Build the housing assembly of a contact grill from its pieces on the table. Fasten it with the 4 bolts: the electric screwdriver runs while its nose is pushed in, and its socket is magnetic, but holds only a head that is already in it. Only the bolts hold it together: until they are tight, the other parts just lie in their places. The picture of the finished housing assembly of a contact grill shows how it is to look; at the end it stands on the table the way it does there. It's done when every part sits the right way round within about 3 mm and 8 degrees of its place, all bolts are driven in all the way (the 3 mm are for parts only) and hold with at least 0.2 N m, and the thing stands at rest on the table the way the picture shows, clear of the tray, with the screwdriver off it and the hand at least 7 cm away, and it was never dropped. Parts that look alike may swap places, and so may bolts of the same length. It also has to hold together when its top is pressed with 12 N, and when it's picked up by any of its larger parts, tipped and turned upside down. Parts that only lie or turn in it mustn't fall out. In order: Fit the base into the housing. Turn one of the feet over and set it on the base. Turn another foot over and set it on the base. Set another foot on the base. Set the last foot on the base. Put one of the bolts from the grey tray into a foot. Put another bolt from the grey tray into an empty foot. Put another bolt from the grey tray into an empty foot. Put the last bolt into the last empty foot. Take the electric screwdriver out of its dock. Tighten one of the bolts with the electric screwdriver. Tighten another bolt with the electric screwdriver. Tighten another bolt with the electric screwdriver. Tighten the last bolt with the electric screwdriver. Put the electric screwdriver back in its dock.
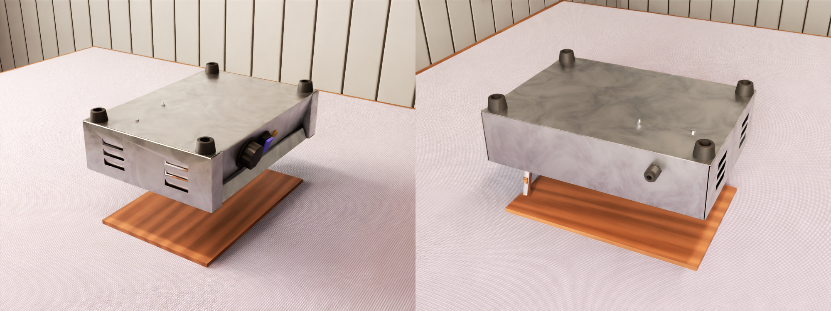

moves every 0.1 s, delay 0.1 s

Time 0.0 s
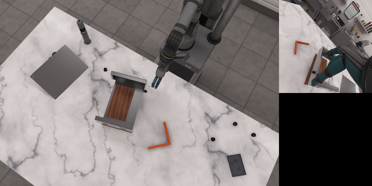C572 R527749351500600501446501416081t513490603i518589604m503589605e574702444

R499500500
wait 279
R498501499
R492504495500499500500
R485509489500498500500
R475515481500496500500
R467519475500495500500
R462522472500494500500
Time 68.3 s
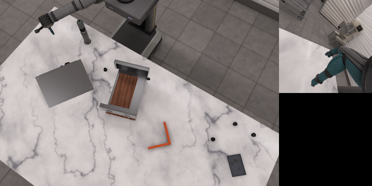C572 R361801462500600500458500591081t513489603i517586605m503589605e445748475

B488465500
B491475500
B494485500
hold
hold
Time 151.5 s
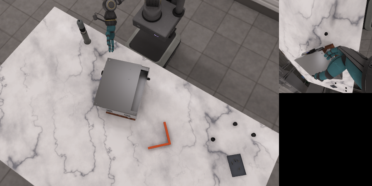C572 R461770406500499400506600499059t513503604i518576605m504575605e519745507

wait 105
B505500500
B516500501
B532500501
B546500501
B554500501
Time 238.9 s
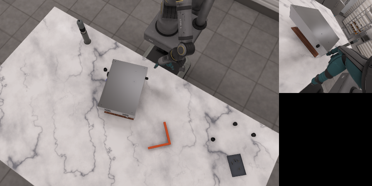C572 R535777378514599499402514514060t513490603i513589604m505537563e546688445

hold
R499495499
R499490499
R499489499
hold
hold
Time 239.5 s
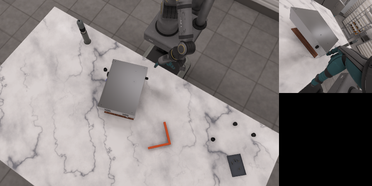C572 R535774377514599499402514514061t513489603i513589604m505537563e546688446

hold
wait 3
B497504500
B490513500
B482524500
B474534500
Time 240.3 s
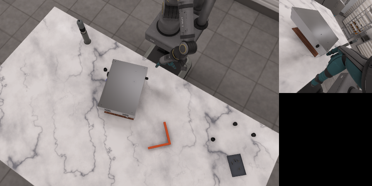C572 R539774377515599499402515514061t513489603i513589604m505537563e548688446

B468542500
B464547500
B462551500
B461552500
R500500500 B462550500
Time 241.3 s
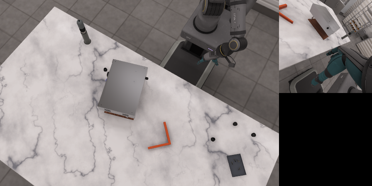C572 R594774382514599499402514514061t513489603i513589604m505537563e604688451

hold
hold
hold
hold
hold
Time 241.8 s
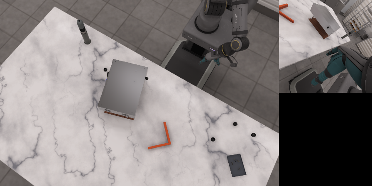C572 R596774382514599499402514514061t513489603i513589604m505537563e606688451

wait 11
R502500496501497500500t500503501i500498501
R506499489502492501500
R514498478503483502500t500504501i500492501
R521498467505475504500t500505501i500495501
R526497459505469505500t500509500i500494500
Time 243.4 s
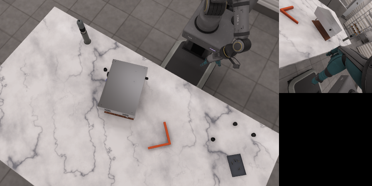C572 R598774379513599503401513505056t513492604i513586605m505537563e607688448

R528497456506467505500t500505500i500494500
R528497456505466505500t500508500i500489500
R529497456505466505500t500510500i500494500
R529497455504465506500t500512500i500492500
R530497455504465506500t500511500
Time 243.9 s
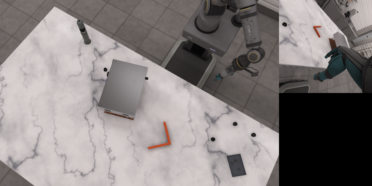C572 R610773360500599516410507456039t513503605i513573605m505537563e608692434

R530498456503466507500t500508500i500494500
R531498456502466507500t500501500i500495500
R530498457502466507500t500501500i500495500
R529497457502465507500t500501500
R528496457501465507500t501513498i501487498m500500498
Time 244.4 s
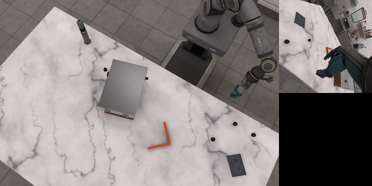C572 R624772339480597516445503416025t513513605i513565605m505537563e612699422

R529497457500465507500t501524494i502478494m500500497
R529497458500466508500t499499500i499502500m500499500
R529498458499466508500t499491501m500500501
R525498463499469507500
R519498470499475505500
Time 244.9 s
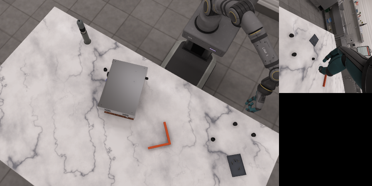C572 R636771322464593505490502400007t513525603i514554604m505536561e615709412

R512498481499483503500
R505498490
hold
hold
R499499500499500500500
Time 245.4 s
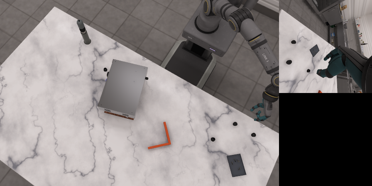C572 R643770311458591492520501402023t512515604i512563605m505537562e616714407

hold
hold
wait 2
R499502501
R499507501e498508499
R499513501e498515499
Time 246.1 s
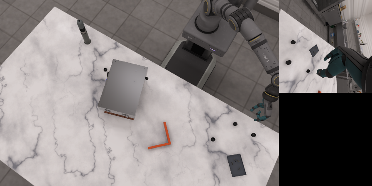C572 R643770311458590492520500402023t512515604i512563605m505537562e616714408

R499520500e499523499
R499525500e500527500
R499530500e501532500
R499535501e500537500
R499538501e501541501
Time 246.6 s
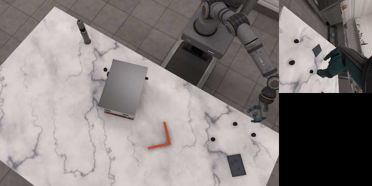C572 R643780311458590492520501402023t512515604i512563605m505537562e616723407

R499541501e501546502
R499541500e502549503
R499540501e502552505
R498538501e502553507
R498535501e503553509
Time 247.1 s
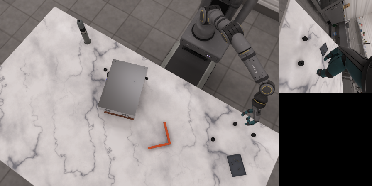C572 R643799310458590493520501402023t512515604i512563605m505537562e615739405

R498532502e504552510
R499527502e505548511
R499521502e505543512
R499513502e505536512
R498506502e504528511
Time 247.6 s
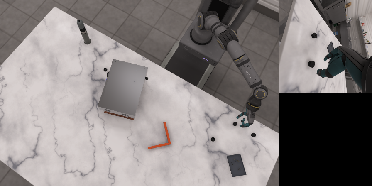C572 R643812310458590493519501402023t512515604i512563605m505537562e615752405

R498501501e504521509
Re503514507
hold
hold
hold
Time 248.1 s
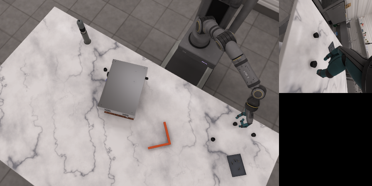C572 R643815311458591492520500402023t512515604i512563605m505537562e616759407

hold
hold
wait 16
R499500501500500501500
R501503501499500507500
R504508501497500515500
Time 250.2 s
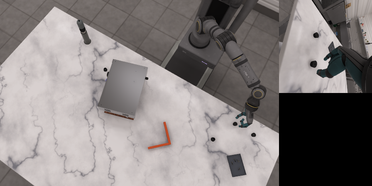C572 R643815311458590492520500402023t512515604i512563605m505537562e616759407

R506513500495500522500
R506515500494500526500
R506515500494500527500
R506515500495500526500
R502513500496500518500
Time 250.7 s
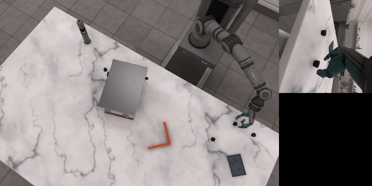C572 R644820310432572486520501402023t512515604i512563605m505537562e627765406

R497511500498500510500
R493509499499500503500
R492509499
R494506499
hold
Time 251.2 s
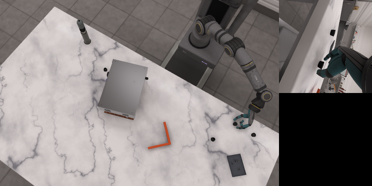C572 R643825310420559484520501402023t512515604i512563605m505537562e631771405

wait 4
Rt500504500i500497500
Rt500505500i500496500
Ri500496500
Rt500504500i500496500
Rt500504500i500496500
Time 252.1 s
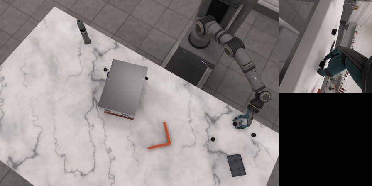C572 R642825310421559484520501402016t513519604i513560605m505537562e631771405

Ri500496500
Rt500503500i500496500
Rt500504500i500496500
Ri500496500
Rt500501500i500498500
Rt501504499i501495499m500500499
Rt501506498i501494498m500500497
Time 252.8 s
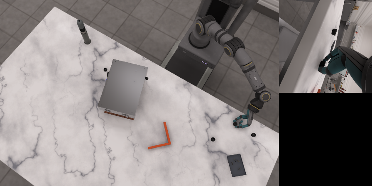C572 R642825310421559484520501402010t513523605i513555606m505537562e631771405

Rt500508498i501492498
Rm500500497
Rm500500497
hold
Rm500500497
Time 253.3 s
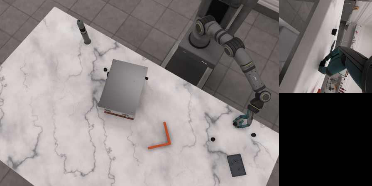C572 R642825310421559484520501402009t512524604i513554605m505537558e631771405

hold
Rt501507498m500500498
Rm500501498
R499498500
R499494500t501507499
R499489500500500498500
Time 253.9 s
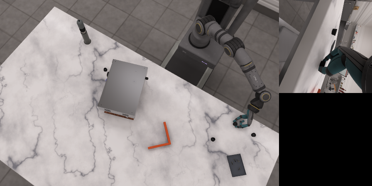C572 R642825310421559484520501402009t512524604i513554605m505538554e631771405

R498488500502500490500
R497490500504500480500
R495493500507500470500
R494495499508500463500
R494496499508500460500
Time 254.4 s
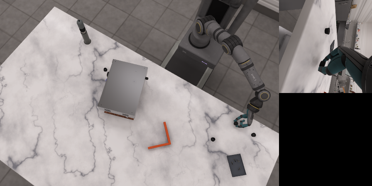C572 R642822310431571486520501402009t513524605i513554605m505538554e625765406

R494496499508500460500
R494497499509500460500
R493498499509500460500
R493499499509500459500
R493499499508500459500
